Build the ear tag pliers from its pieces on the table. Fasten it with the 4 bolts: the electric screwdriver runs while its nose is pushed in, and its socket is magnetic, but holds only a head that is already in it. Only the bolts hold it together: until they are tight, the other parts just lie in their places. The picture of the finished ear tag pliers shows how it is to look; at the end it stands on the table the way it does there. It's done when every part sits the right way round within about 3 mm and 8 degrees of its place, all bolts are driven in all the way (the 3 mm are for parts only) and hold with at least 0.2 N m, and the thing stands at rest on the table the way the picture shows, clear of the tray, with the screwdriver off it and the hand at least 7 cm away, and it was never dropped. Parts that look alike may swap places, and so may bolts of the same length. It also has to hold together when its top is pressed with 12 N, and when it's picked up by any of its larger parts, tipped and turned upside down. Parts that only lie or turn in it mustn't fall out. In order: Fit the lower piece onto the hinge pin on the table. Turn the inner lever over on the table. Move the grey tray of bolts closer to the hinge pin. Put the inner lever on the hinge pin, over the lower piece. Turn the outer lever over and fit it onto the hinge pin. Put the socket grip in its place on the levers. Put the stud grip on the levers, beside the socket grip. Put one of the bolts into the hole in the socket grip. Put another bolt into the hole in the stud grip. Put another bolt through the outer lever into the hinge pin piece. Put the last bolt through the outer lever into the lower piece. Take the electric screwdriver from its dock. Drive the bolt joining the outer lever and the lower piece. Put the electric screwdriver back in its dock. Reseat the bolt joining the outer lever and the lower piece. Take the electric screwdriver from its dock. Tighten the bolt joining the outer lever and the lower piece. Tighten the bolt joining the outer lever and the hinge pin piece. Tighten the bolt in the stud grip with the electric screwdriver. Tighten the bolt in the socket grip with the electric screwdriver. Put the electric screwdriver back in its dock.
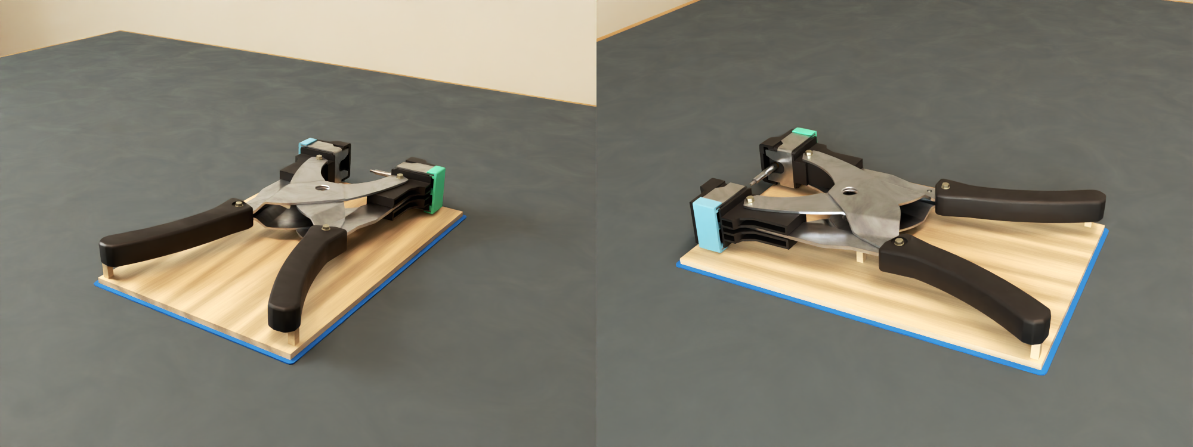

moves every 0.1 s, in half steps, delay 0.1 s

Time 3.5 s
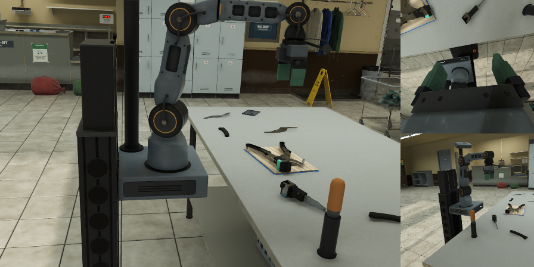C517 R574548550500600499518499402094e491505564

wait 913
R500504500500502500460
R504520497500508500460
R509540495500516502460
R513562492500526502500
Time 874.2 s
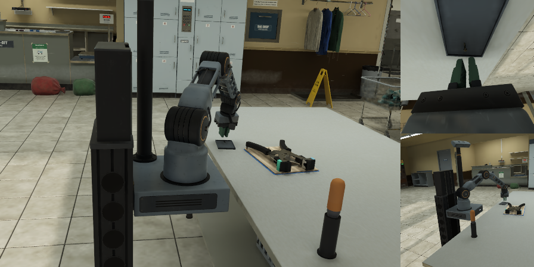C517 R537634689491596525406501465010e519543606

R502512500502508500500
R502510500502508500500
R502510500500508500500
R502512500500506500500
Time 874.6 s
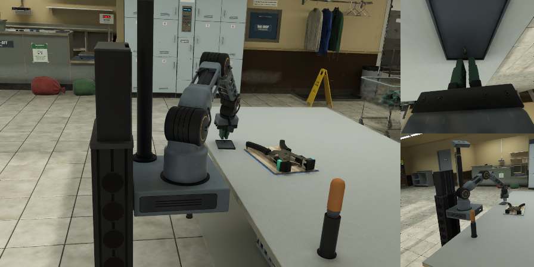C517 R537636689492596527405500470010e519544606

R500512500500504500500
R500512500
R500508500500502500500
R500506500
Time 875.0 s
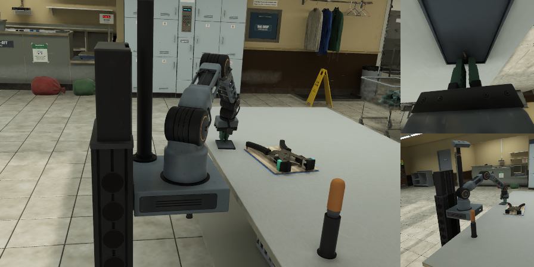C517 R537639689493596527404500473010e519545607

hold
hold
R500502500500500500503
R500502500500500500503
R500502500500500500503
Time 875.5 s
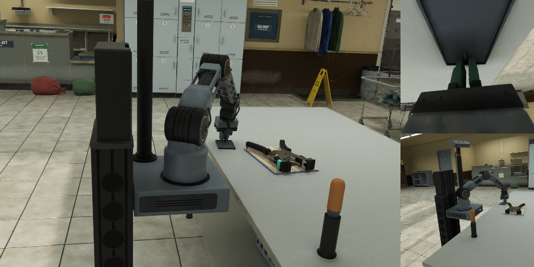C517 R537639689493596527404500474010e519546607

R502502498500500500496
hold
hold
R500502498
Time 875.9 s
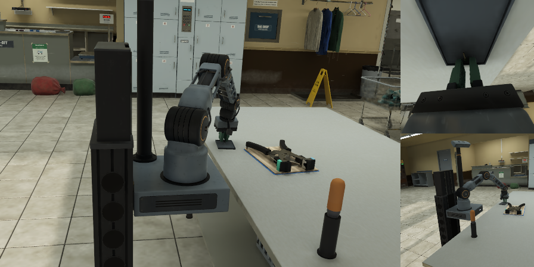C517 R537639689493596527404500474009e519545607

hold
R500502498500500500493
hold
hold
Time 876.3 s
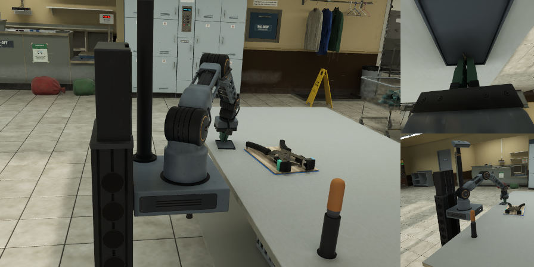C517 R537639688493596527403500474005e519545607

hold
hold
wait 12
R502500500
R502494500
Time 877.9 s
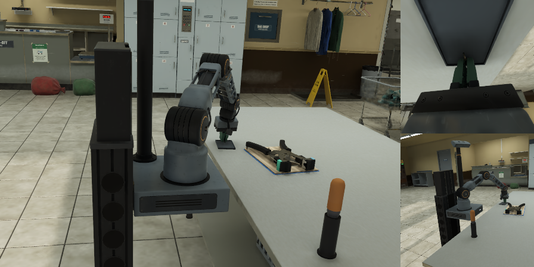C517 R537639688493596527403500474004e519545607

R504486497502500500500
R509476491504502499500
R518466483506502501500
R532458469510504501500
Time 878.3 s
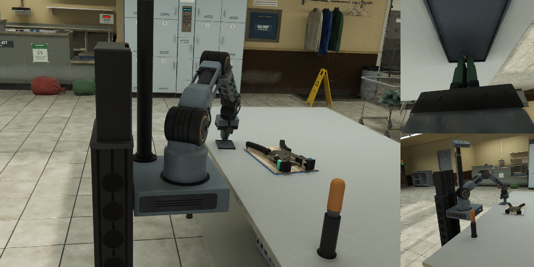C517 R539636687493596529403501475004e519543606

R546452455514508500500
R558452443518510501500
R566454438520508501500
R569458433520510501500
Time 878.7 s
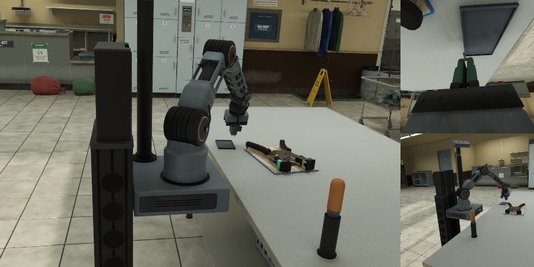C517 R549627677494591540402502480004e522532597

R571464433520510501500
R573476433522510501500
R575486430522510501500
R575492430522512501500
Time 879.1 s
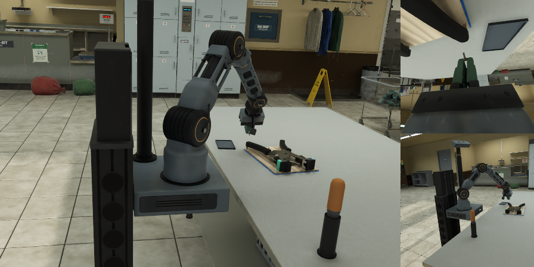C517 R564620663497584554401504487004e527524584

R577496432522512501500
R577498430524510500500
R576494428524510500500
R576492426524512500500
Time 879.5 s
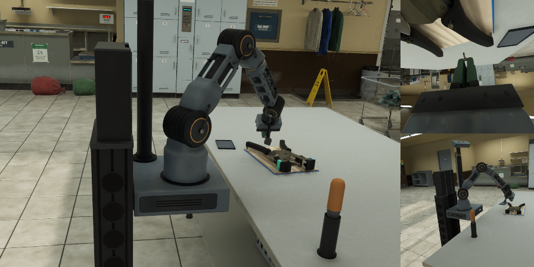C517 R580619649501573568400504496004e534522576

R574494426524512500500
R574496426524510500500
R574498426522510501500
R574500428522510501500
